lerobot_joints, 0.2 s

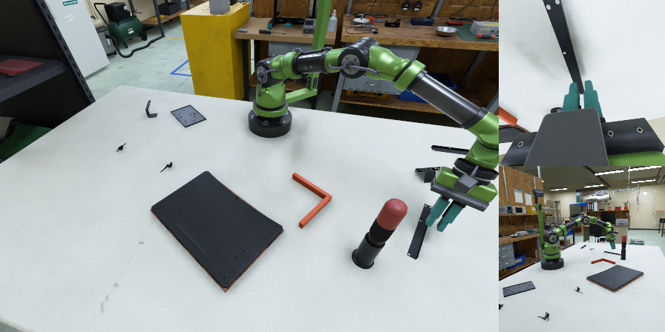R joints -11 63 9 46 -54 84 -113, 602 78 55, 13 -31 -94, 92 39 0, 11. Camera 678 -441 542, -65 33 -69, 47 88 -2
{"j1.pos": -11.0, "j2.pos": 63.1, "j3.pos": 8.7, "j4.pos": 45.6, "j5.pos": -53.5, "j6.pos": 84.3, "j7.pos": -112.9, "grip.pos": 12}

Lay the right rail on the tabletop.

{"j1.pos": -5.1, "j2.pos": 65.6, "j3.pos": 13.7, "j4.pos": 39.3, "j5.pos": -47.6, "j6.pos": 89.4, "j7.pos": -123.1, "grip.pos": 28}
